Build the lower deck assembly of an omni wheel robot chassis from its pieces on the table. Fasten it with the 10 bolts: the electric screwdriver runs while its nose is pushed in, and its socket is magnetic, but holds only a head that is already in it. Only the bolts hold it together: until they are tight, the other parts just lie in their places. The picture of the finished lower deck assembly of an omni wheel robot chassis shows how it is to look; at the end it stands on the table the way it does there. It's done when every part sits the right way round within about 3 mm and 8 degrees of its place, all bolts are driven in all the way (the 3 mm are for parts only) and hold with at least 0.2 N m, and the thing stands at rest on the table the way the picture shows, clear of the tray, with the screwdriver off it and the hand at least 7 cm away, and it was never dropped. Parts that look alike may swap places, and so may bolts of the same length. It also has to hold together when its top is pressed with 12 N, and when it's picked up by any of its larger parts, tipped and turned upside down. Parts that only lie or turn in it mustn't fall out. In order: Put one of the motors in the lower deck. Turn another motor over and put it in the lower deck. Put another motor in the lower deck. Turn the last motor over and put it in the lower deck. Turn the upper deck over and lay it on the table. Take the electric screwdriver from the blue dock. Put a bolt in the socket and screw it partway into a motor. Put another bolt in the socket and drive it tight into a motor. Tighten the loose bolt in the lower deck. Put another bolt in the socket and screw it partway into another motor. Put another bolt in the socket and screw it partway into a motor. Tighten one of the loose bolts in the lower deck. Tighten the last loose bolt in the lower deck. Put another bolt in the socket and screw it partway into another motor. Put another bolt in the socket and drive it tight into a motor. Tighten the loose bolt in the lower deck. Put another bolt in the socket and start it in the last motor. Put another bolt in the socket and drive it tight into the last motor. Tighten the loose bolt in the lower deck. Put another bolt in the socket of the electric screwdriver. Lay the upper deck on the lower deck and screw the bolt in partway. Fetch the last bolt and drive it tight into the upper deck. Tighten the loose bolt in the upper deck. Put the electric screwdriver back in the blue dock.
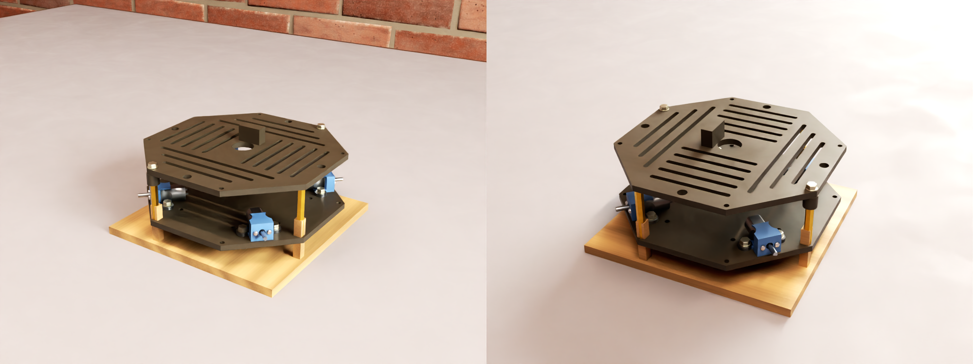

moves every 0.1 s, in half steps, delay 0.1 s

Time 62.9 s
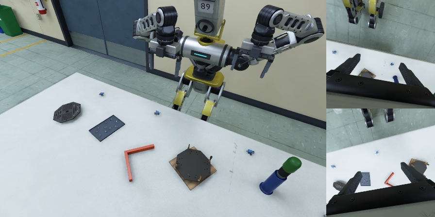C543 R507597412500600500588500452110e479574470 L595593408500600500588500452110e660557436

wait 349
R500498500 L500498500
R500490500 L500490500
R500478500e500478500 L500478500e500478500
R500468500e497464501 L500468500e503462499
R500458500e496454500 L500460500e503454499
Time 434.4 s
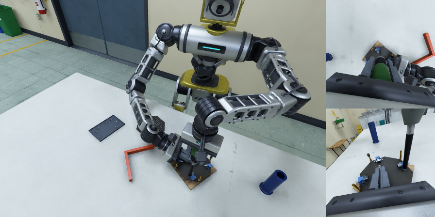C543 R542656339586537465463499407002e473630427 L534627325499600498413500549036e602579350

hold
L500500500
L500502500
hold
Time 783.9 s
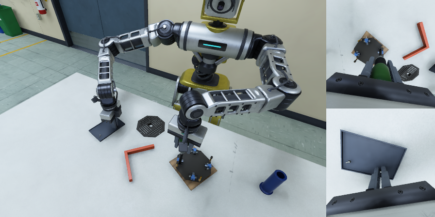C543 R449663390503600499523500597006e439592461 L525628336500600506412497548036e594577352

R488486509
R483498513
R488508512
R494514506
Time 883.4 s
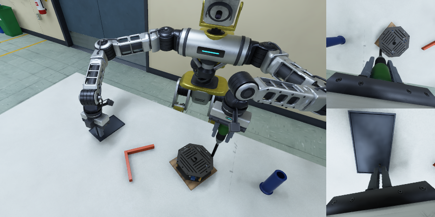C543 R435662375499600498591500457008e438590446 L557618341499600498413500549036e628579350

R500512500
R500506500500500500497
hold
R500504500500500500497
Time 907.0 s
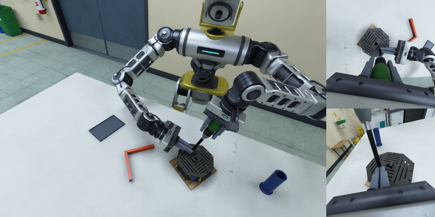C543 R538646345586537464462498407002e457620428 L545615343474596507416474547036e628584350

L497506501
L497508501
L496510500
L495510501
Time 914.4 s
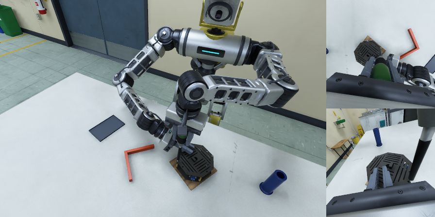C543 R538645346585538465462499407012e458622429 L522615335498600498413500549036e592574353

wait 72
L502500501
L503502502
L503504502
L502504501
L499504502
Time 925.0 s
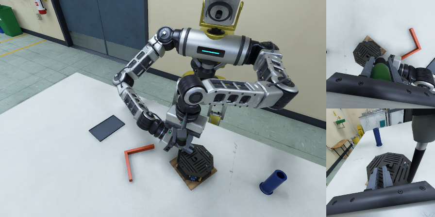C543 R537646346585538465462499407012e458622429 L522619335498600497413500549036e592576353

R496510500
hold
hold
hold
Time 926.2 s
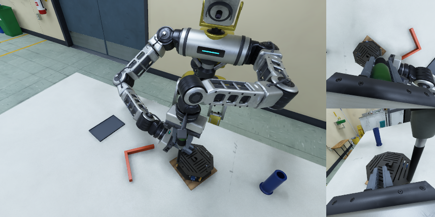C543 R537646346586538465462499407012e458622430 L522619335498600497413500549036e592576353

hold
L500504500
L500500500
L500498500
hold
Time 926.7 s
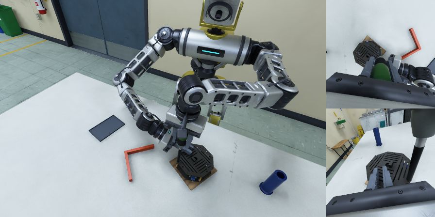C543 R537646346586538465462499407012e458622430 L522619335498600497413500549036e592576353

hold
hold
Re514522508 Le502482501
hold
L500504500
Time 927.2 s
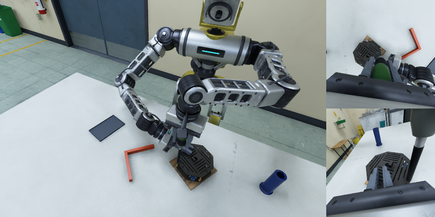C543 R537646346586538465462499407012e459624430 L522619335498600497413500549036e593575353

L500508500
L500510500
L500510500
hold
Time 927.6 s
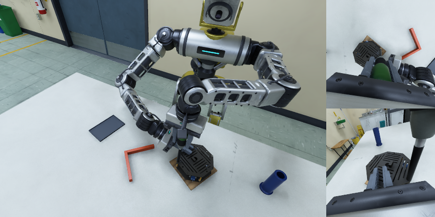C543 R537646346586538465462499407012e460625431 L522619335498600497413500549036e593574352

hold
hold
hold
L500508500
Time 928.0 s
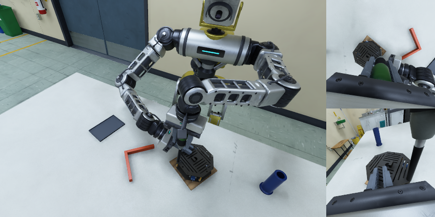C543 R537646346586538465462499407012e460625431 L522619335498600497413500549036e593574352

hold
hold
hold
L500508500
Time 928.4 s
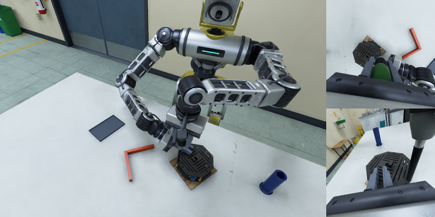C543 R537646346586538465462499407012e460625431 L522619335498600497413500549036e593574352

hold
hold
L500510500
hold
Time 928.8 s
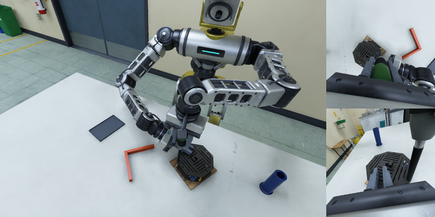C543 R537646346586538465462499407012e460625431 L522619335498600497413500549036e593574352

hold
hold
hold
hold
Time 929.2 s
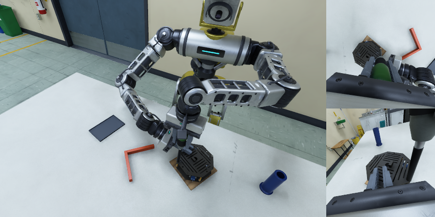C543 R537646346586538465462499407012e460625431 L522620335498600497413500549036e593575352

hold
hold
L500510500
hold
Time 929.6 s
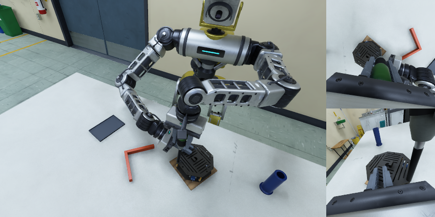C543 R537646346586538465462499407012e460625431 L522620335498600497413500549036e593575352

hold
hold
L500508500
hold
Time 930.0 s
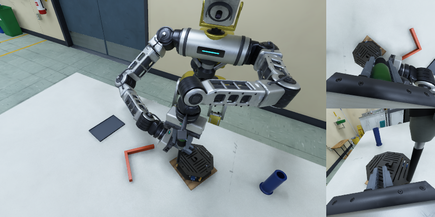C543 R537646346586538465462499407012e460625431 L522620335498600497413500549036e593575352

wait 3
L500504500
L500498500
L500496500
hold
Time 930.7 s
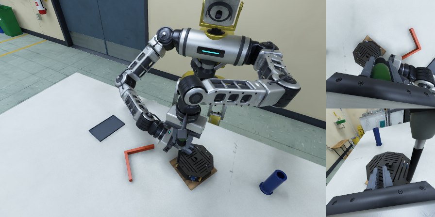C543 R537646346586538465462499407012e460625431 L522619335498600497413500549036e593574352

hold
hold
hold
Le500490500
hold
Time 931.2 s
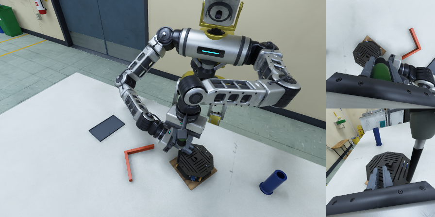C543 R537646346586538465462499407012e460625431 L522619335498600497413500549036e593574352

hold
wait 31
R499510502 L500498500
R498514503 L500496500
R496514502 L500492500
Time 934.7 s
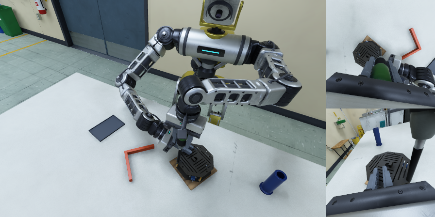C543 R537646346586537465462499407012e460625431 L522619335498600497413500549036e593573352

L500488500
L503478499
L507474500
L524478503
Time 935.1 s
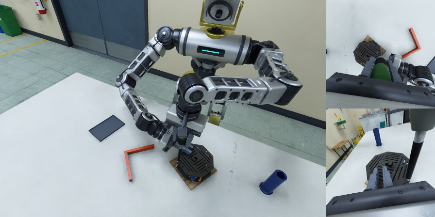C543 R537646346586537464462498407012e460625431 L523617335498600498413500549036e593572353

R502512501 L544490508
R502510501 L558498509
R502508501 L560500508
R502506501 L559498510
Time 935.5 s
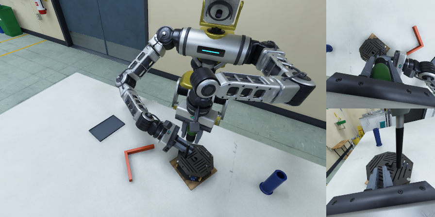C543 R537646346586537465462499407012e460625431 L531614336498600497413500549036e602571350

L559498510
R500506500 L561498511
L561500511
L559500510
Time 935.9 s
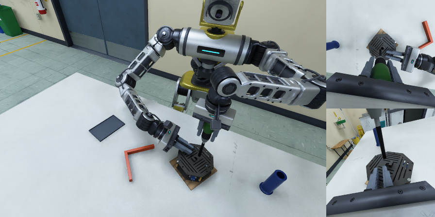C543 R537646346586538465462499407012e460625431 L546614339498600497413500549036e620572349

L558500509
L543506507
L520516505
L506518501
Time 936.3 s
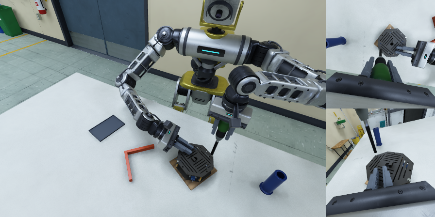C543 R537646346586538465462499407012e460625431 L557615341498600497413500549036e628573350

L501512498
L500506500
L500504500
L500502500
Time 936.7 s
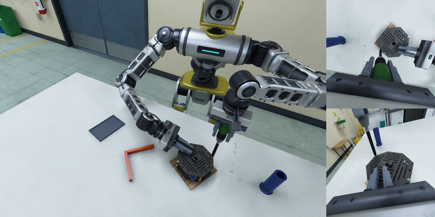C543 R537646346586538465462499407012e460625431 L557618341498600498413500549036e629575350

hold
hold
hold
Re505514503 Le496510500
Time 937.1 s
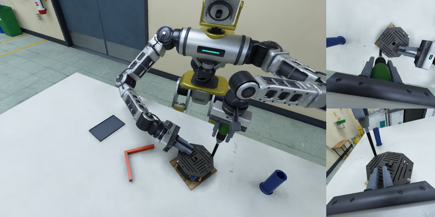C543 R537646346586538465462499407012e460625431 L557618341498600497413500549036e629575350

hold
hold
hold
L500498500
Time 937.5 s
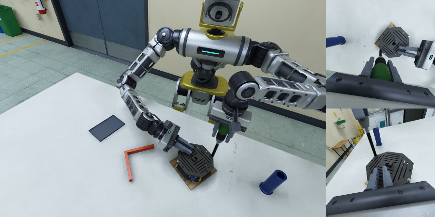C543 R537646346586538465462499407012e461627431 L557618341498600498413500549036e629577350

hold
hold
hold
hold
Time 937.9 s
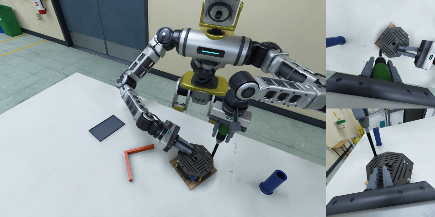C543 R537646346586538465462499407012e461626431 L557618341498600497413500549036e629577350

hold
hold
hold
hold
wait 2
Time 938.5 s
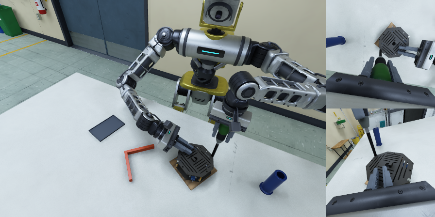C543 R537646346586538465462499407012e461626431 L557618341498600497413500549036e629577350

hold
hold
hold
hold
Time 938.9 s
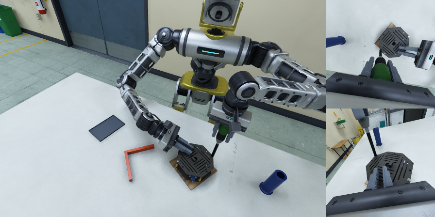C543 R537646346586538465462499407012e461626431 L557618341498600497413500549036e629577350

hold
hold
hold
hold
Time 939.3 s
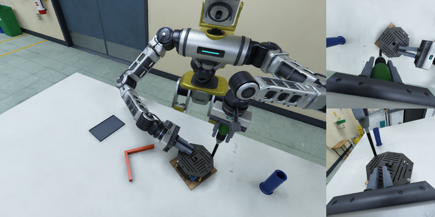C543 R537646346586538465462499407012e461626431 L557618341498600497413500549036e629577350

hold
hold
hold
hold
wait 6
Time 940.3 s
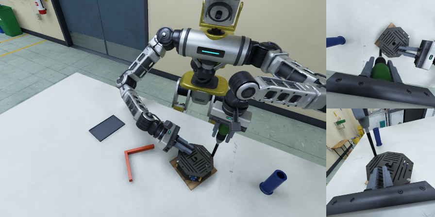C543 R537646346586538465462499407012e461626431 L557618341498600497413500549036e629577350

hold
hold
L500500500
L500506500
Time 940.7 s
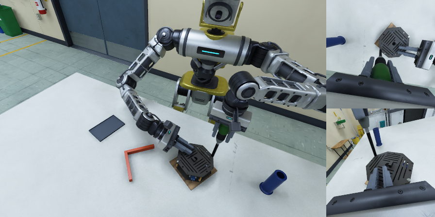C543 R537646346586538465462499407012e461626431 L557618341498600497413500549036e629577350

L500510500
hold
L500508500
L500508500
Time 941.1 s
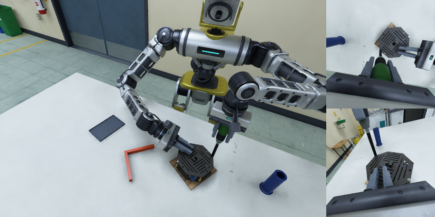C543 R537646346586538465462499407012e461626431 L557619341498600497413500549036e629577350

hold
hold
L500508500
hold
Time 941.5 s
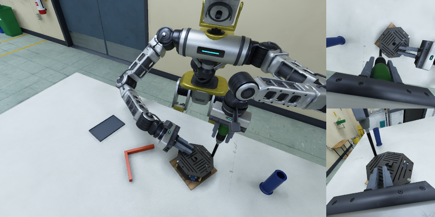C543 R537646346586538465462499407012e461627431 L557619341498600497413500549036e629577350

L500508500
hold
L500508500
hold
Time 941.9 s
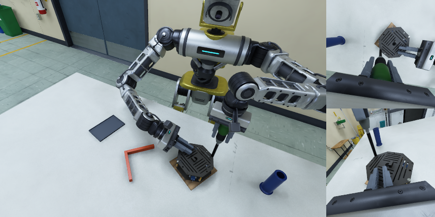C543 R537646346586538465462499407012e461627431 L557619341498600497413500549036e629577350

L500508500
hold
L500510500
hold
